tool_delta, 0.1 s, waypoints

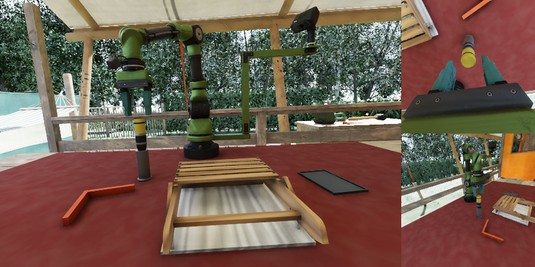R -200 16 594, 0 100 -1, -99 0 10, 56. Camera 243, -1 16 99, 100 5 0

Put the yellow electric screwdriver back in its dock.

done
